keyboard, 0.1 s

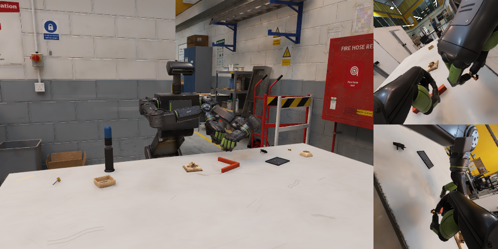R 179 408 1489, -11 97 -23, 74 -8 -67, 0, tips 18 37 106, 19 57 107, 7 44 66, -10 41 60, -21 41 54. L 212 421 1401, -30 95 -5, 81 28 52, 0, tips 18 -43 106, 19 -52 107, 6 -45 62, -10 -43 56, -22 -42 51. Base. Camera 468, 0 19 98, 100 -1 0

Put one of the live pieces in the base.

R> r1 w1 L> r1 w1 B 4 1 -0.5
